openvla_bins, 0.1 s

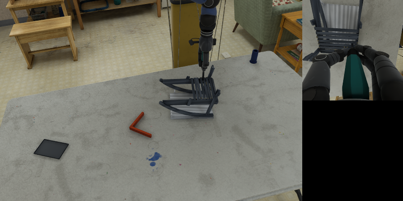R 281 -191 1399, 6 74 67, 3 -68 74, 18, tips 0 -23 176, 15 15 177, -15 19 177. Base. Camera 1038, -7 -75 -66

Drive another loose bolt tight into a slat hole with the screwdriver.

128 126 126 128 128 128 5 128 128 128 128 128 128 128 128 128 128 128 128
